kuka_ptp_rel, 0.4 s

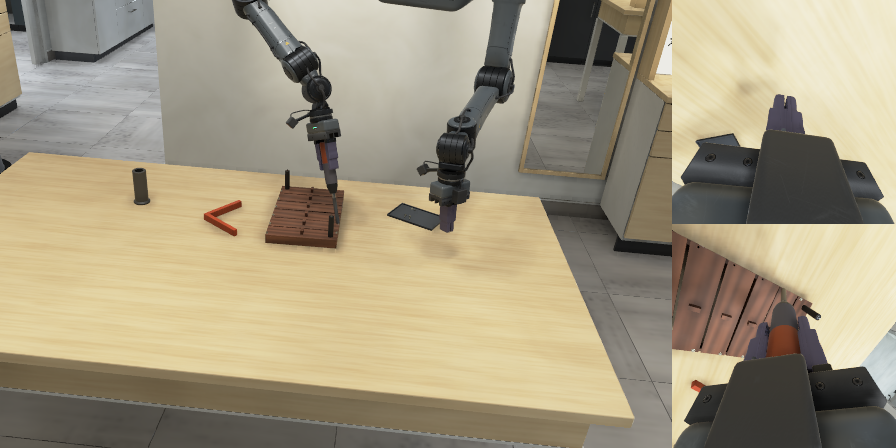R joints 57 40 -99 98 -36 -26 -17, 436 -105 181, 23 32 -92, 48 78 39, 34. L joints 11 3 -6 73 4 -81 57, 498 253 113, 5 8 -100, 82 -57 0, 2. Torso joints 637. Base. Camera 1960 490 893, -82 -30 -48, -37 93 6

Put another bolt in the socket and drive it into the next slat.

R: PTP_REL {A1 -0.16, A2 2.22, A3 0.57, A4 2.75, A5 1.22, A6 -0.29, A7 0.38}
R: GRIP(0.0)
L: PTP_REL {A1 4.86, A2 -1.27, A3 4.91, A4 -5.48, A5 -2.69, A6 -0.76, A7 -2.96}
L: GRIP(0.0)
